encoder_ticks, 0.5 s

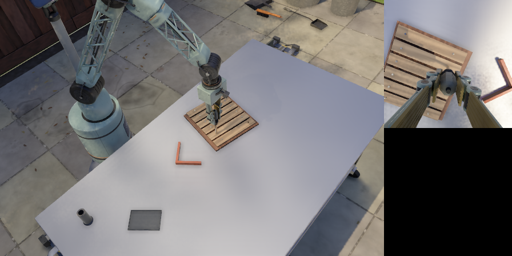R joints 28 28 115 1 38 27, 617 -316 151, 1 0 -100, -83 -56 -1, 31. Torso joints 10. Base. Camera 367 -1346 1404, 8 62 -78, 96 -25 -10
2372,2362,3351,2055,2475,2358,31,10,0,0,2048

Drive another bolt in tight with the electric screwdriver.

2349,2330,3374,2051,2488,2385,15,10,0,0,2048
